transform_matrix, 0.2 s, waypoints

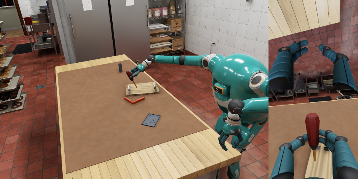R 607 -601 948, 85 -4 -53, -5 -100 0, 24, tips 0 -21 145, 12 21 146, -12 21 146. L 411 398 893, 0 0 -100, -96 27 0, 29, tips 0 24 145, 12 -22 146, -12 -23 146. Base. Camera 1092 1040 1669, -26 -85 -45, -94 33 -7
right matrix: 0.524 -0.047 0.850 0.607 -0.027 -0.999 -0.038 -0.601 0.851 -0.003 -0.525 0.948; gripper: 0.024; thumb: 0.000 -0.021 0.145; index: 0.012 0.021 0.146; middle: -0.012 0.021 0.146
left matrix: -0.272 -0.962 0.003 0.411 -0.962 0.272 -0.001 0.398 0.000 -0.004 -1.000 0.893; gripper: 0.029; thumb: 0.000 0.024 0.145; index: 0.012 -0.022 0.146; middle: -0.012 -0.023 0.146
base: 0.000 0.000 0.000

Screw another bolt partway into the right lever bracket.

right matrix: 0.386 -0.046 0.921 0.612 -0.023 -0.999 -0.040 -0.622 0.922 -0.006 -0.386 0.955; gripper: 0.009; thumb: 0.000 0.001 0.136; index: 0.012 0.003 0.140; middle: -0.012 0.004 0.140
left matrix: -0.271 -0.962 0.002 0.410 -0.962 0.271 -0.003 0.398 0.002 -0.002 -1.000 0.893; index: 0.012 -0.023 0.146
